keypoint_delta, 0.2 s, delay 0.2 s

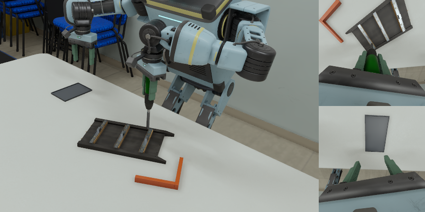R -279 560 1319, 0 100 0, -92 0 39, 70. L 6 515 968, -1 100 0, -53 0 85, 31. Base. Camera 1461, 4 50 87, 100 -8 0

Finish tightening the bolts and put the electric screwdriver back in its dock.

R499501500 L500504500517500474484500526 B500500500
